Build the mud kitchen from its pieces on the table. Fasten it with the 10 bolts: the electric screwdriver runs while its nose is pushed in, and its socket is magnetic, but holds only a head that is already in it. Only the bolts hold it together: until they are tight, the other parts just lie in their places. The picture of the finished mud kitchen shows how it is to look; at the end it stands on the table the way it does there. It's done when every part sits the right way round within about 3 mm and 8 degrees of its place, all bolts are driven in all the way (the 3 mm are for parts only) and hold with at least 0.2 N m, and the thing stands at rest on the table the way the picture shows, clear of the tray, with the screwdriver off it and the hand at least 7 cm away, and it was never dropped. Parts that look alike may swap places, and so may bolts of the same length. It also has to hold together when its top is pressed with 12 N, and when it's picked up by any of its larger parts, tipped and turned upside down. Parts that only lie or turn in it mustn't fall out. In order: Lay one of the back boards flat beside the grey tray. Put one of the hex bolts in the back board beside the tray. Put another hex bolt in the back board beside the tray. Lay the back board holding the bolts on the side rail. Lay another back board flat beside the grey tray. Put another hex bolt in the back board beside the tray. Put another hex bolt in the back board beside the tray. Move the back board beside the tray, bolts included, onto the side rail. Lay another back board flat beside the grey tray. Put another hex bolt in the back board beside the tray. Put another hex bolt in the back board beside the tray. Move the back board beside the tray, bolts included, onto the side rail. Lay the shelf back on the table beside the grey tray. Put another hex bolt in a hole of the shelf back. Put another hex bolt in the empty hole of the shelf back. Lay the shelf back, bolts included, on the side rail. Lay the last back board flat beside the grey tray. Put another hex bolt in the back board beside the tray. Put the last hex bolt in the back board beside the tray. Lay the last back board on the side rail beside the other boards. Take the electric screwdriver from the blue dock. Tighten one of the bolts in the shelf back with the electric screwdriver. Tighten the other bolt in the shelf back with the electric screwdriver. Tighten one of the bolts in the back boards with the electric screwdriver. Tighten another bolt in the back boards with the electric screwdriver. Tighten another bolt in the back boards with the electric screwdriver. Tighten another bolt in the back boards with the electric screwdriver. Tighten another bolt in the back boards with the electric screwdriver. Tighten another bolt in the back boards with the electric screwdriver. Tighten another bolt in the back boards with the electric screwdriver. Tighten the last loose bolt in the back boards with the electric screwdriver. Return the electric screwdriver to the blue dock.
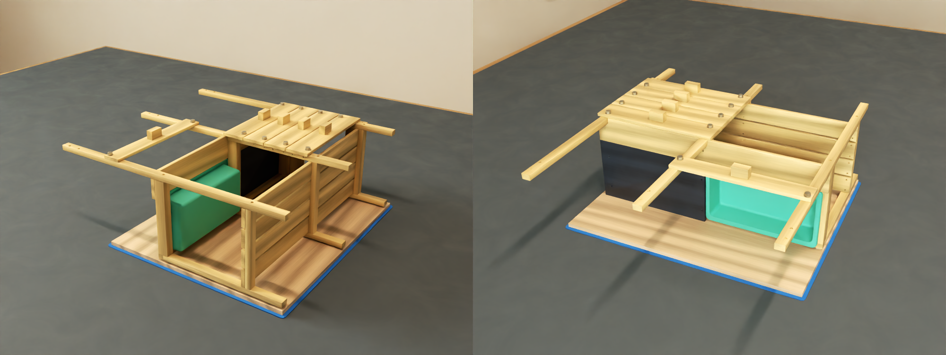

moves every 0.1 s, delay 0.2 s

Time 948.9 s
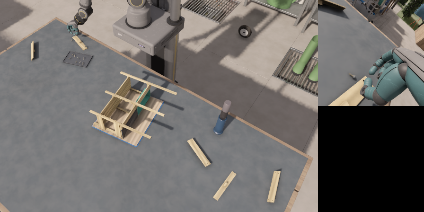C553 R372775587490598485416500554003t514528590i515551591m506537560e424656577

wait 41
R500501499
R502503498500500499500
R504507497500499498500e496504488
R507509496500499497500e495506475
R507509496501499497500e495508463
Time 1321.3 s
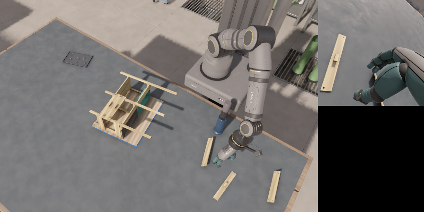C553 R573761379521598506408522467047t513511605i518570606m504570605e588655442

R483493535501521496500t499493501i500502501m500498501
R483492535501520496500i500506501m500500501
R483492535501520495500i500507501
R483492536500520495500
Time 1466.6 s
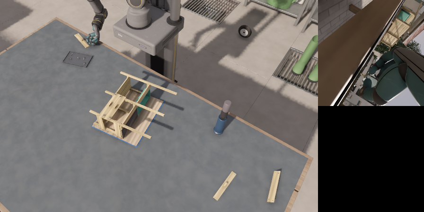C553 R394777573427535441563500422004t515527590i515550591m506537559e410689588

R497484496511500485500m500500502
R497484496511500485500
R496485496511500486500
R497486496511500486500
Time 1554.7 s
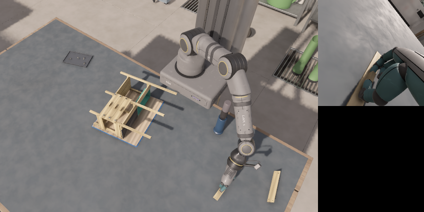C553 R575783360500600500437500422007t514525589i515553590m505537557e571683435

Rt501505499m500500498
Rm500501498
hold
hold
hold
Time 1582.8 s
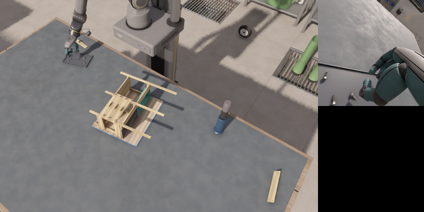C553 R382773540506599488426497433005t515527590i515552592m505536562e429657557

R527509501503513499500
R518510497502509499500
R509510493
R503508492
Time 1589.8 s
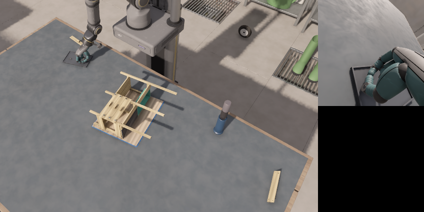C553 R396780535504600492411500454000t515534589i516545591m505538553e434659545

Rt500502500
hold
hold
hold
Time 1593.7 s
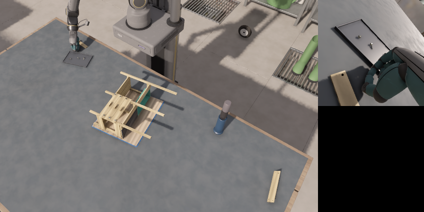C553 R380783563509600498483500401000t515534590i516545591m505538555e415673565

Rt500496500i500503500m500500502
Ri499503500m500501503
Ri499503501m500500505
Rm500499503
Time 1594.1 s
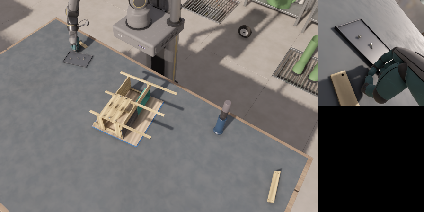C553 R380783563509600498483500401000t515532590i516547591m505538556e415673565

R498500500m500499503
R496500500t500499501
hold
R497501500i500502501
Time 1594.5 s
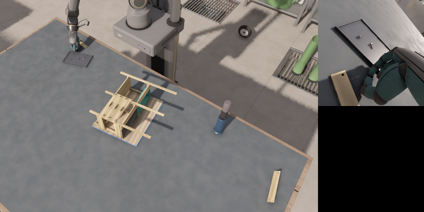C553 R380783563509600498483500401000t515530590i515549591m505537560e415673565

R499502499
R500503499
Ri499503501
hold
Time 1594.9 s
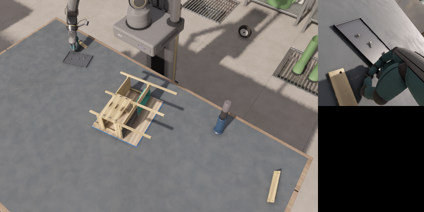C553 R379783563509600498483500401001t515529591i516549591m505537561e415673565

hold
hold
hold
Rt500501499m500500501
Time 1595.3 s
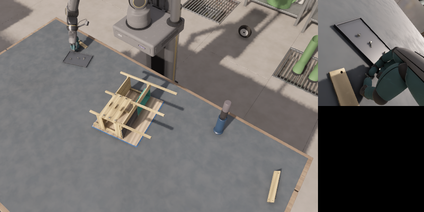C553 R380783564509600498483499401001t515529591i515549591m505537561e415673566

Rt500502499i500499500
Rt500505498i500497499m500500499
Rt501505498i501496498m500500497
Rt501505498i501496498
Rm500500497
R500501500t500503499m500500497
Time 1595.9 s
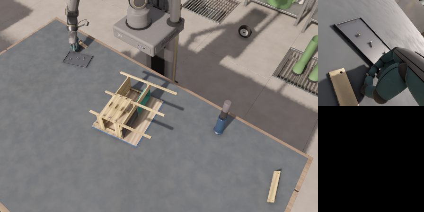C553 R379784563509600498483499401000t515532589i516546590m506537560e415674566

Rt500504499i500497499
Rm500500497
hold
Rm500500498
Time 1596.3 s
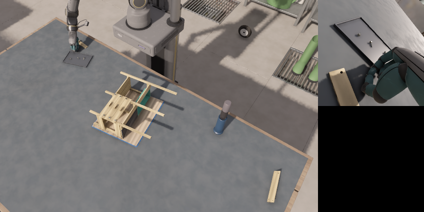C553 R379784563509600498483500401000t515534589i516545590m506537557e415674565

Ri501496498m500500498
hold
Rm500501498
R500500500t500503499i500497499
R500499500t500502499
R501497500i500498499
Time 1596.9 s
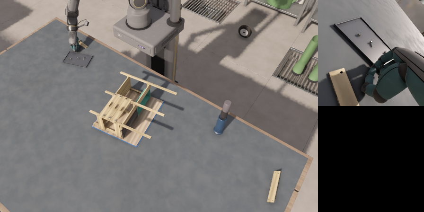C553 R379784563509600498483500401000t515534589i516545590m506537553e415674565

R501495500500499500500i500498499m500500501
R501493500499498502500
R502492500499495505500t500501499
R503492500498493508500t500501500m500500501
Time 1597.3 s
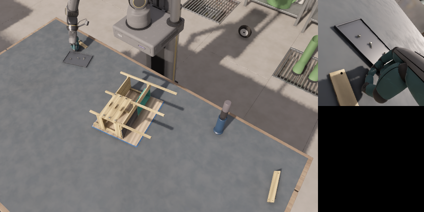C553 R380783563509600498484500401000t515534589i516545590m506538553e415673565

R505492500497490512500
R506492501496488514500m500499501
R508492503496486515500m500499501
R508492504497486515500
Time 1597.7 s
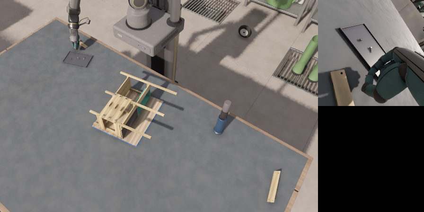C553 R380780563500600496492496400000t515534589i516545590m506538554e416670567

R508493503497486515500m500500501
R507493503497487515500
R507492502496487515500
R507492503496486515500
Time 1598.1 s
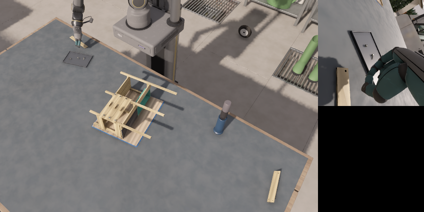C553 R383777564479597489513491401000t515534590i516545591m506537555e418666570

R508492503496486514500
R507492503497486514500
R507493503497487515500
R507493503497487515500
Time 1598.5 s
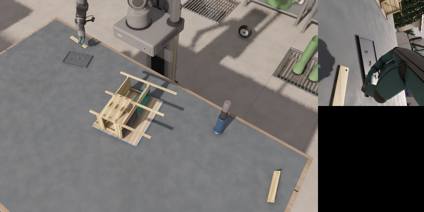C553 R385774565466592480529490405000t515534590i516545591m506537555e419664573

R507493503496487515500
R507493503496486515500
R507494503496486515500
R507495502497488513500
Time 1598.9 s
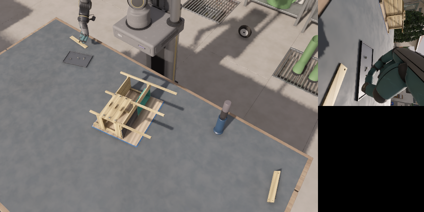C553 R387771566452581467549494413000t515534590i516545591m506537555e420663576

R505496502498491510500
R503497501499494506500
hold
R500500500500499501500
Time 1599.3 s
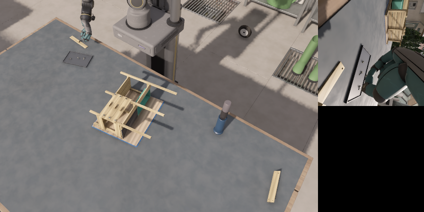C553 R390768567445572457561499421000t515534590i516545591m506537555e420663579

hold
R500500499
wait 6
R500502500
R500505501
R500511501
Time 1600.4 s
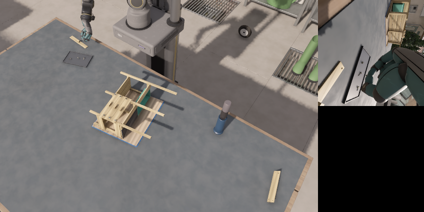C553 R390768567445571456562500422000t515534590i516545591m506537555e420663579

R500516500
R500519499
R500520500
R500518500
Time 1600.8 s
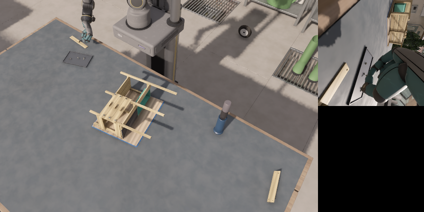C553 R390772567445571456562500422000t515534590i516545591m506537555e418666580

R500514501
R501509500
hold
R500501500
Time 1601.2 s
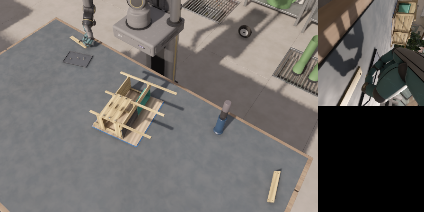C553 R390778567445571456562500422000t515534590i516545591m506537555e415672581

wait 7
R500500499
R499501498
R499502498
R500503498
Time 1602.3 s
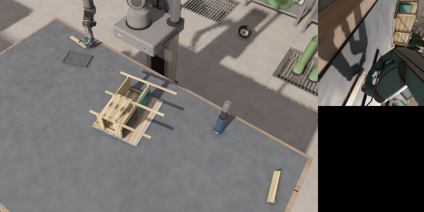C553 R390780568445571456562500422000t515534590i516545591m506537555e414673582

hold
R500501498
hold
R499501498
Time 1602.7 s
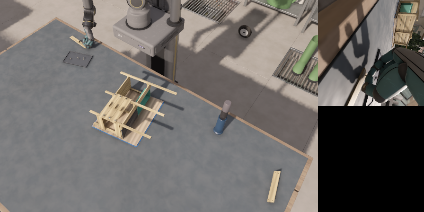C553 R390780567445571456562500422000t515534590i516545591m506537555e414673581

hold
hold
R500500499
hold
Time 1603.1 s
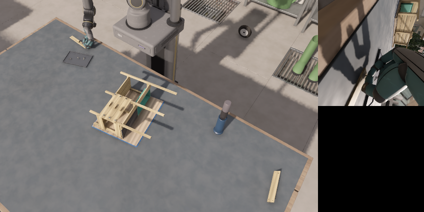C553 R390781566445571456562500422000t515534590i516545591m506537555e414674581

R500499500
R501499501
R501500501
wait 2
R499501499
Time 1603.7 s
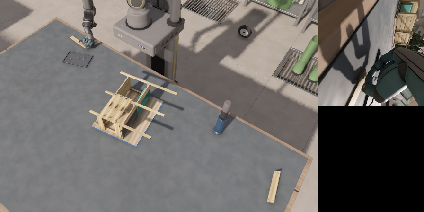C553 R390781567445571456562500422000t515534590i516545591m506537555e414674581

hold
R499500498
hold
hold
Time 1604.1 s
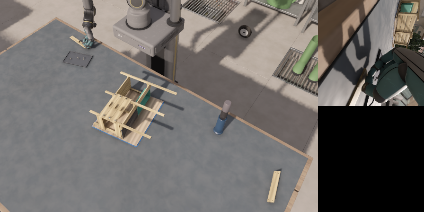C553 R390781567445571456562500422000t515534590i516545591m506537555e414674581

hold
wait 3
R500500500497500504500
R501501500494500508500
R502501501492500511500
